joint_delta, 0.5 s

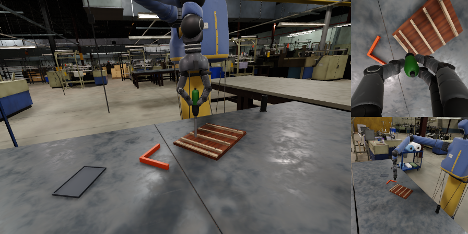R joints 101 48 -123 89 -65 9 53, 810 -427 224, -2 3 -100, 21 98 3, 15, tips 0 -20 176, 15 22 178, -15 14 177. Torso joints 850. Base. Camera 1408 -690 374, -91 27 -31, 30 95 -6

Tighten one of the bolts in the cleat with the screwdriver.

R468426501388516534477485t500523490i500475490m500487495 B500500500
